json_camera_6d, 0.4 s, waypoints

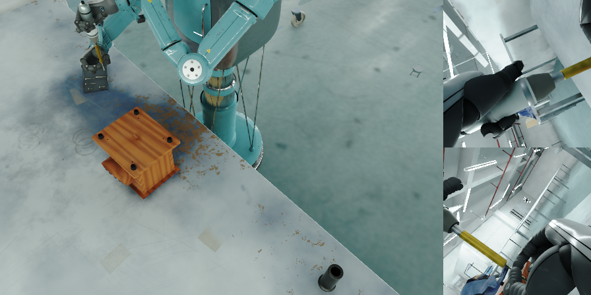R -379 -260 1201, 72 44 -55, -69 56 -46, 0, tips 18 40 106, 19 53 108, 7 43 68. L -394 -313 1051, -33 91 -25, 95 31 -10, 0, tips 65 -96 79, 21 -33 77, 5 -33 68. Base. Camera 1042, 1 -59 -80
{"right": {"position": [-0.379, -0.260, 1.201], "rotation": [-0.101, -0.707, -0.700, -0.691, 0.556, -0.462], "gripper": 0.000, "thumb": [0.018, 0.040, 0.106], "index": [0.019, 0.053, 0.108], "middle": [0.007, 0.043, 0.068]}, "left": {"position": [-0.394, -0.313, 1.051], "rotation": [0.013, 0.267, 0.964, 0.945, 0.310, -0.099], "gripper": 0.000, "thumb": [0.065, -0.096, 0.079], "index": [0.021, -0.033, 0.077], "middle": [0.005, -0.033, 0.068]}, "base": [0.000, 0.000, 0.000]}

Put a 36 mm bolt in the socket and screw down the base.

{"right": {"position": [-0.379, -0.260, 1.199], "rotation": [-0.103, -0.707, -0.700, -0.684, 0.561, -0.466], "gripper": 0.000, "thumb": [0.019, 0.042, 0.105], "index": [0.019, 0.051, 0.106], "middle": [0.007, 0.043, 0.068]}, "left": {"position": [-0.394, -0.313, 1.050], "rotation": [0.013, 0.264, 0.964, 0.946, 0.310, -0.098], "gripper": 0.000, "thumb": [0.065, -0.096, 0.079], "index": [0.021, -0.033, 0.072], "middle": [0.005, -0.036, 0.061]}, "base": [0.000, 0.000, 0.000]}
